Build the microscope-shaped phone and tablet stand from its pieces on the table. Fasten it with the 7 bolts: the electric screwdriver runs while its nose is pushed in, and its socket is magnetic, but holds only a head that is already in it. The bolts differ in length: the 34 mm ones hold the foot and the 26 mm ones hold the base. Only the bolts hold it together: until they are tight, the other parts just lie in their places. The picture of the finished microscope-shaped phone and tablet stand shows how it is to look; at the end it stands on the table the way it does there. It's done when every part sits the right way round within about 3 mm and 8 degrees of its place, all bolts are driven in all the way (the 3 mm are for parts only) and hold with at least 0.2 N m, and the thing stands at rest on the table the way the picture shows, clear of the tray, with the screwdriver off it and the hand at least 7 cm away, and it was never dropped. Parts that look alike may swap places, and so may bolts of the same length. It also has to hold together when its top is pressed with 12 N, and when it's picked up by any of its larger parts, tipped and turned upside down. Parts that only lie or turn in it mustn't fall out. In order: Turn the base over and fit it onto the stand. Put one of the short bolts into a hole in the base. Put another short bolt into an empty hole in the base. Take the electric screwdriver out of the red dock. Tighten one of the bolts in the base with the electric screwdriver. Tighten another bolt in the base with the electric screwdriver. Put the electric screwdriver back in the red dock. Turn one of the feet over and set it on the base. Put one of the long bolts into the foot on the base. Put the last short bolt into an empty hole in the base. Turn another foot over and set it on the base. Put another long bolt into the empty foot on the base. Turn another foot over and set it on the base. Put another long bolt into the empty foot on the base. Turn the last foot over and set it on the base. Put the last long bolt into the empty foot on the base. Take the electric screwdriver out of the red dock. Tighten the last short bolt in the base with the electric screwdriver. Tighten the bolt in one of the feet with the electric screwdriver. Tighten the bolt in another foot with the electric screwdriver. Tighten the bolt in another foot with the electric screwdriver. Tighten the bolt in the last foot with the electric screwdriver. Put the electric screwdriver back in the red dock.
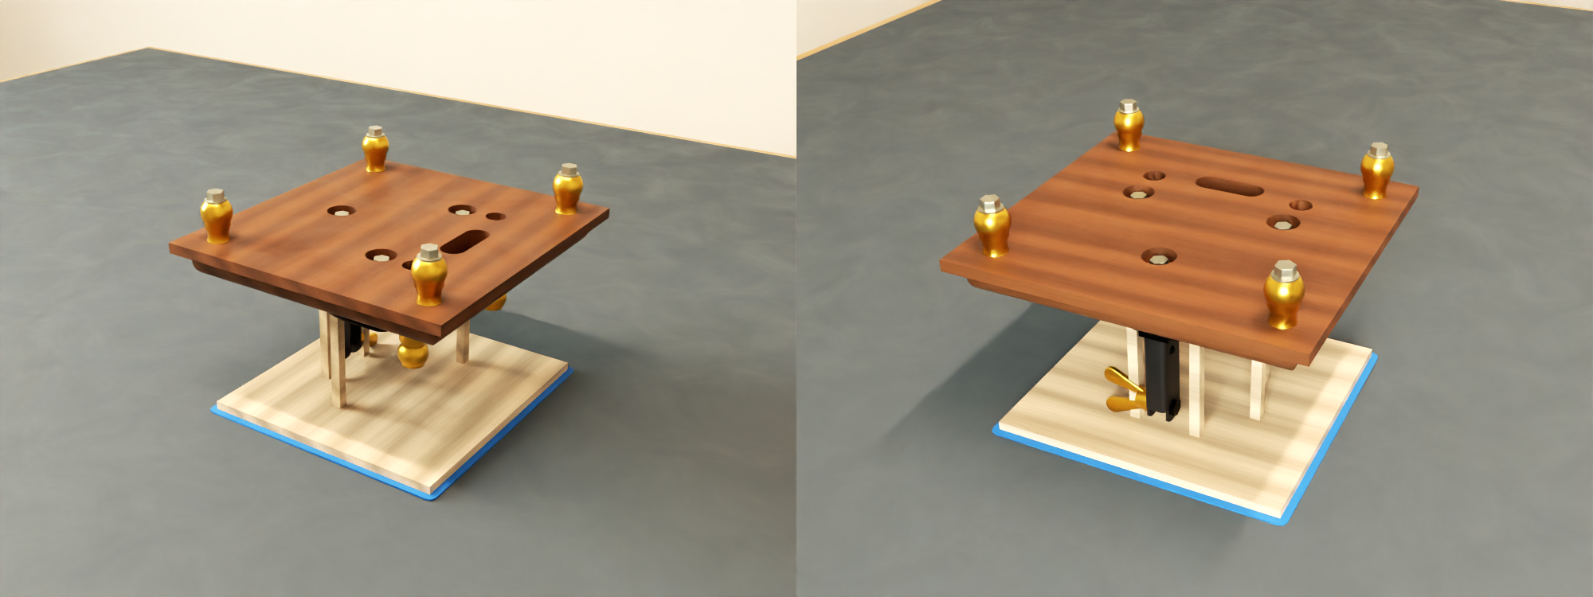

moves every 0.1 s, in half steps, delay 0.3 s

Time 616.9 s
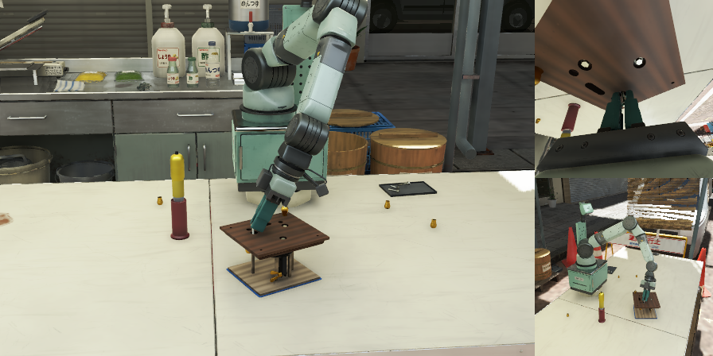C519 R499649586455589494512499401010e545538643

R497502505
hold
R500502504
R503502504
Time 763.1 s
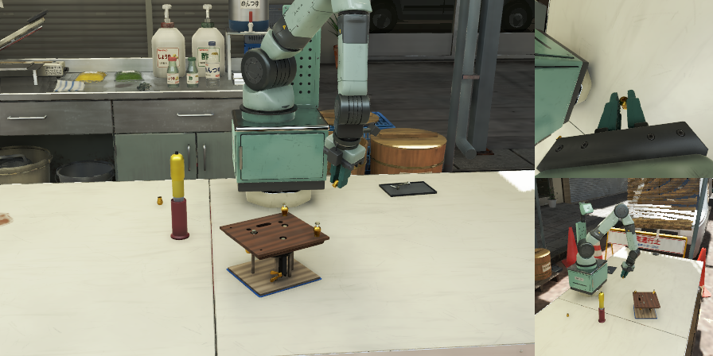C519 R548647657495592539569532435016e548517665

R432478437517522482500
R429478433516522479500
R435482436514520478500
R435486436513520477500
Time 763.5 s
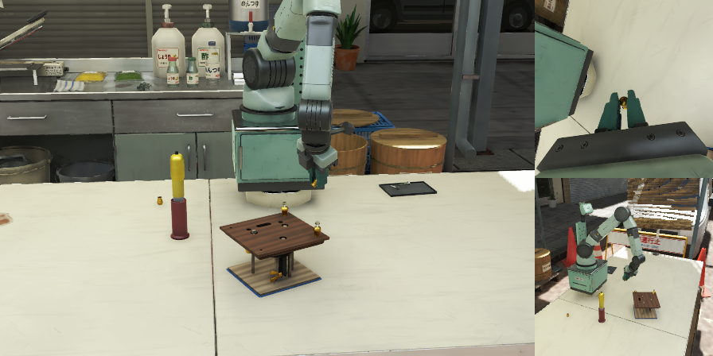C519 R534642644511585551563534430016e533519652

R436488435512522475500
R430490432509522471500
R434492434507522472500
R436496435504522472500
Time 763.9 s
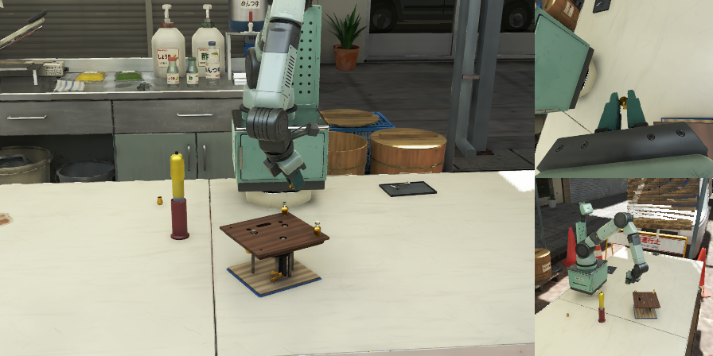C519 R520639631533576556557532424016e517525642

R437502428501524469500
R436508426499526465500
R440512430496526466500
R442516436493524467500
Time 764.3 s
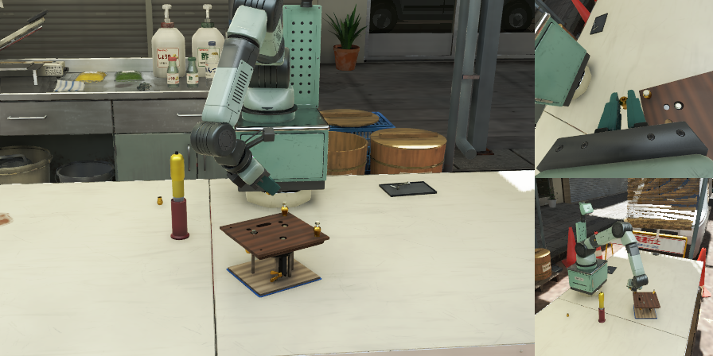C519 R506637616556564552550524417016e498535633

R444522437491524467500
R450524442490522472500
R463522459491518479500
R480516475493510487500
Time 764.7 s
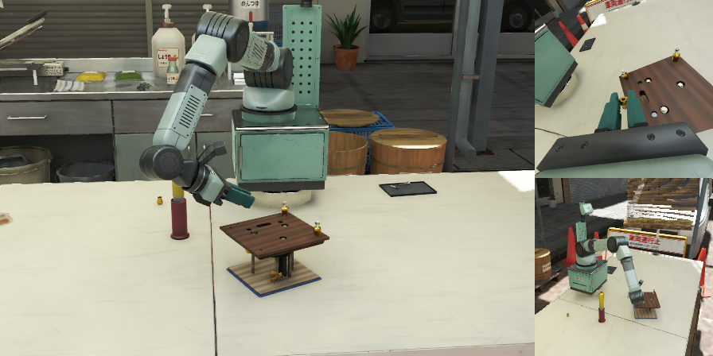C519 R493640602579548539539511408016e479551629

R490510485497506494500
R495506493
R497502498498502499500
hold
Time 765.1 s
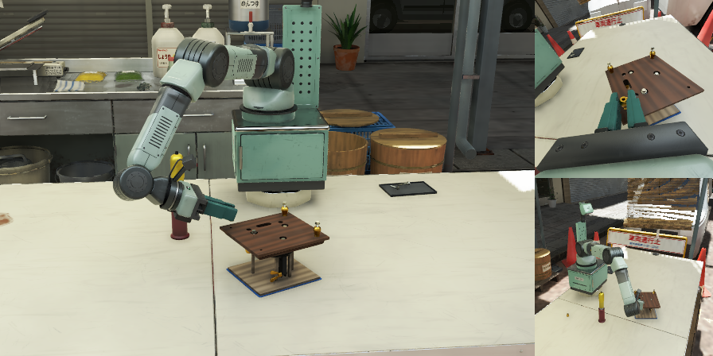C519 R486644594588538527529501404016e467566629

hold
R503500499
hold
hold
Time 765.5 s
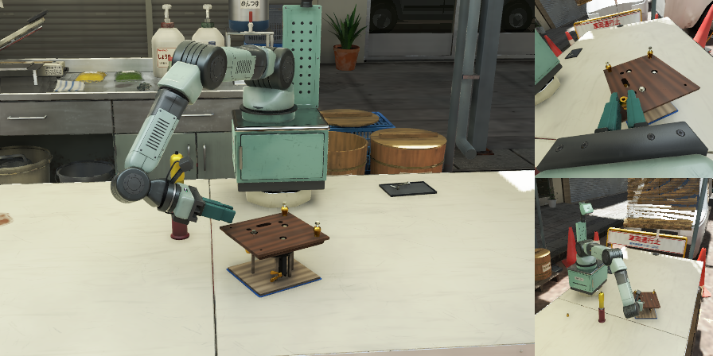C519 R485644593589538526528500404016e465567629

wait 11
R500502500
R500504500
R500506500
R501508498
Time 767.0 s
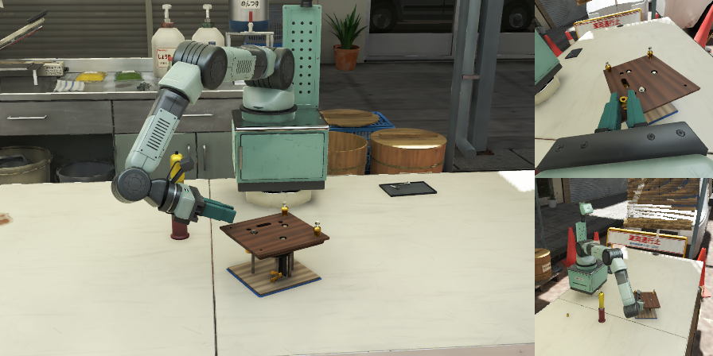C519 R485644593589538526528500404016e466567629

R501508498
R501508498
R500508500
R502508501
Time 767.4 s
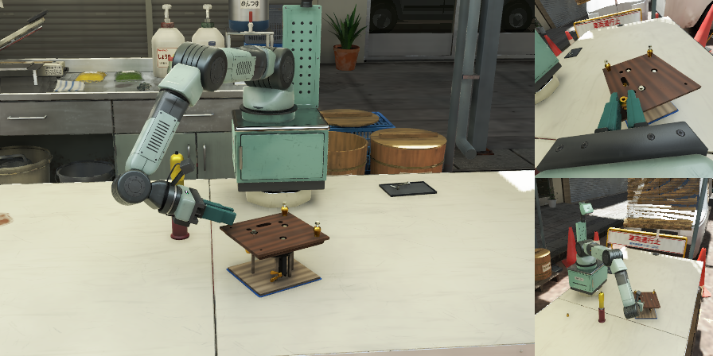C519 R486646593589538526528500404016e465568629

R500506500
R500506500
R500506500
R500500500
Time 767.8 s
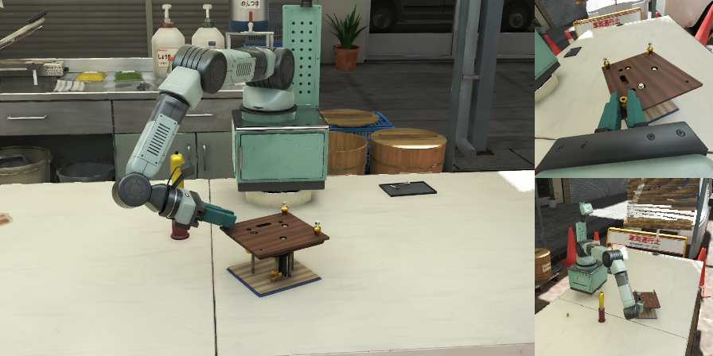C519 R486647593589538526528500404016e465570629

hold
hold
hold
hold
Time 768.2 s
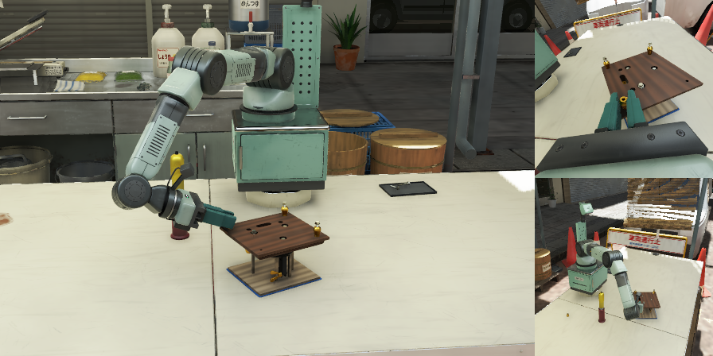C519 R486648593589538526528500404016e465570629

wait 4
R501500503
R500500504
hold
R499500502500500500515
R500500500500500500514
hold
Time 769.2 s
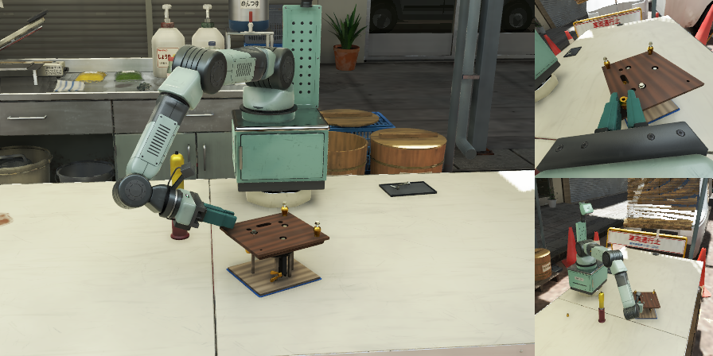C519 R486648594589538526528500404016e465570629

hold
hold
hold
hold
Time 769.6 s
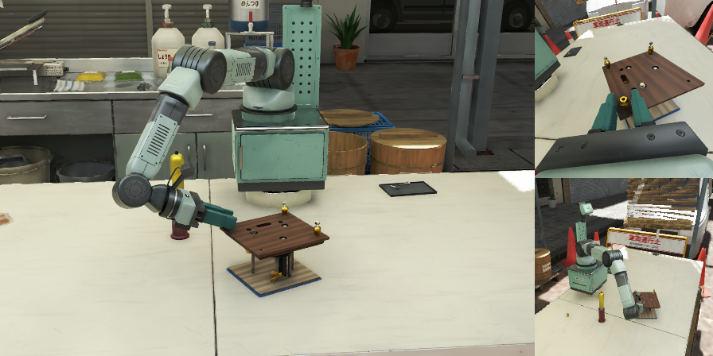C519 R486648594589538526528500404030e465570629

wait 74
R500494500
R500486500
R508470502494500499500
R520456504485502498496
R541450509470502497500
R561448513457504495500
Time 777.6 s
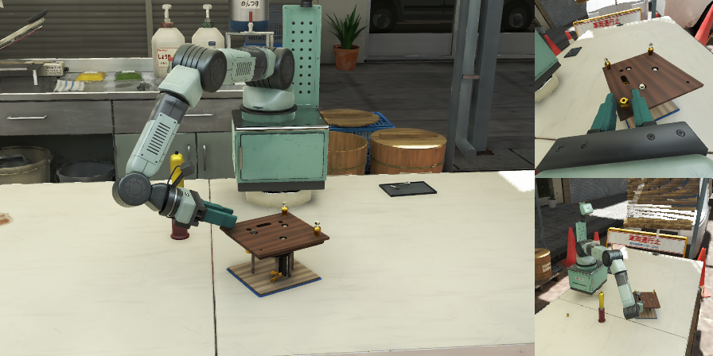C519 R486646594589538526528500404030e465568629

R576454524450506495500
R582464534449508497500
R586474543449508501500
R586484548453510506500
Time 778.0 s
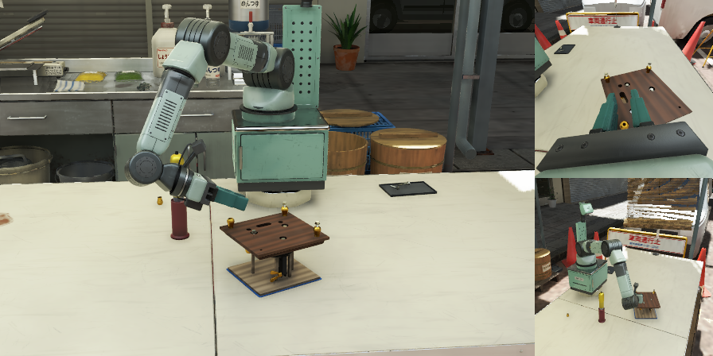C519 R494637595590540516526480406026e468552633

R583494553458508513500e528432536
R578502553464506519500
R574508552473500524500
R575514558479496530500
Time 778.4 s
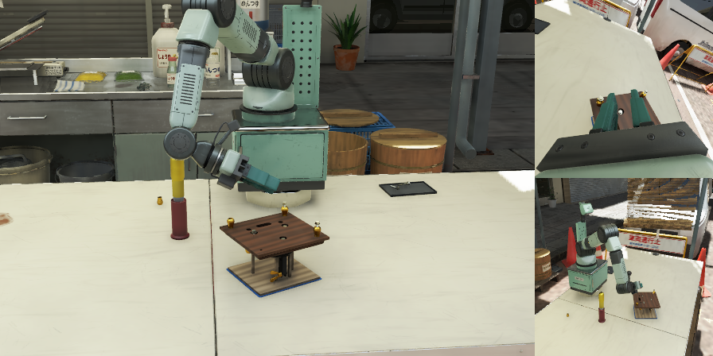C519 R512631604591542496521447418026e471533641

R575520567487490536500
R569524570494486536500
R566526571499482534500
R568528572505478532500
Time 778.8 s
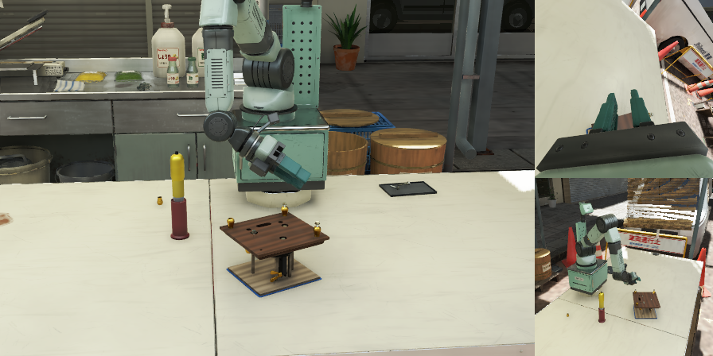C519 R528632616582555484530434431026e479522647

R568528575508474532500
R568528579510474528500
R565528577510474524500
R564530579511474522500
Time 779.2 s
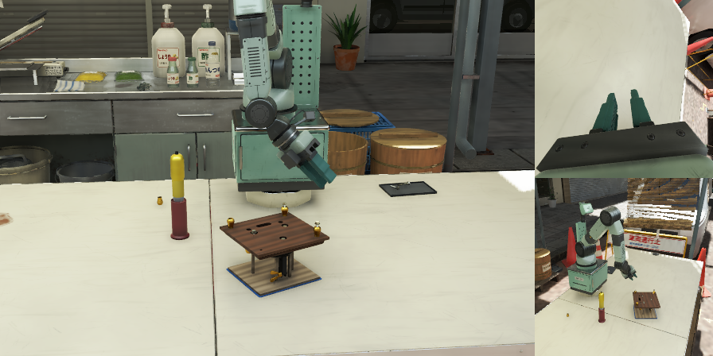C519 R543638631567573492554444437026e494515650

R563530581512472520500
R561530580513472518500
R559532579513468518500
R562536582517464519500
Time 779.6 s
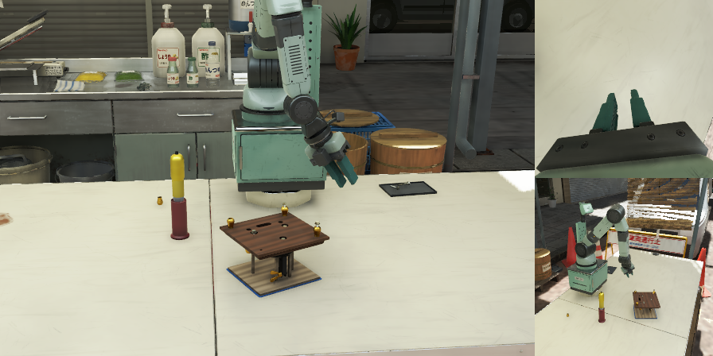C519 R557644647552585509575460447026e510515650

R556536584517462519500
R552532584517464519500
R554530585516466516500
R552532584514470512500
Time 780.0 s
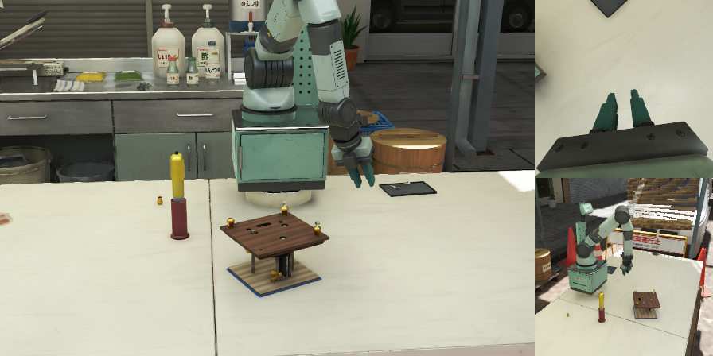C519 R570651664536589529590476463026e529520650

R550532583515470510500
R547532584517468511500
R542528581519466511500
R541528587522462510500
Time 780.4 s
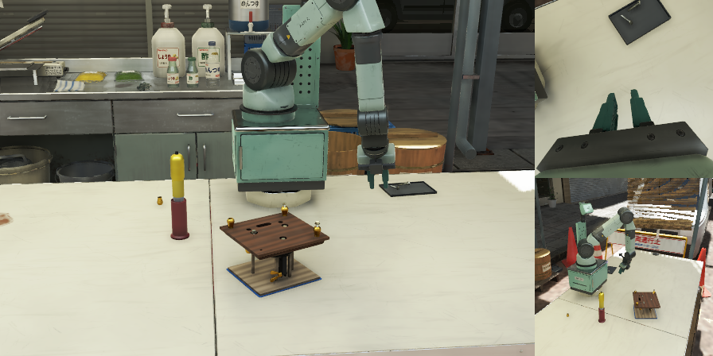C519 R581658682516588545598490485026e554527659

R540526593522460510500
R541524598522462510500e568564563
R538522597521464507500
R531518588521466507500
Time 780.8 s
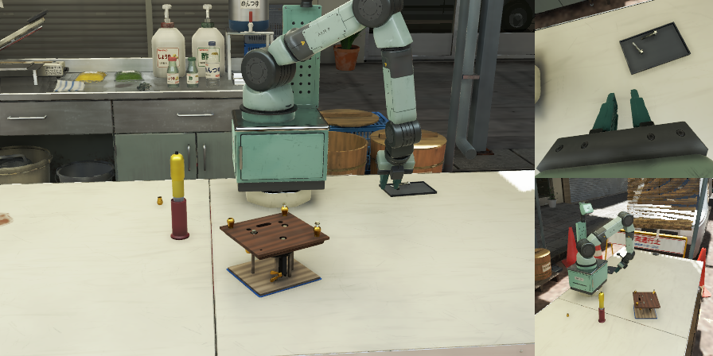C519 R590664700495581558599498510026e572538670

R524510573518472505500
R516506554514480503500
R510502531509488500500
R506500517506492501500
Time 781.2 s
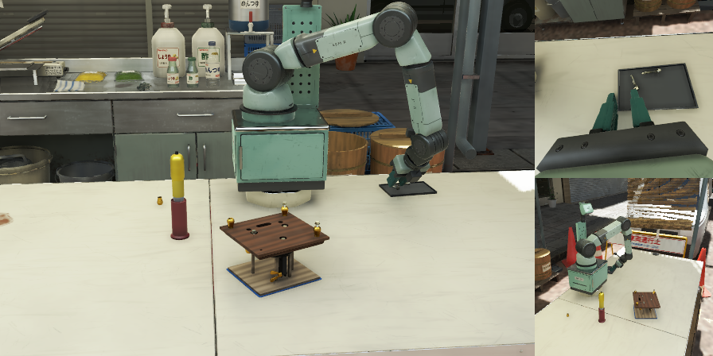C519 R598669720473570566593501537026e585551682

hold
hold
hold
hold
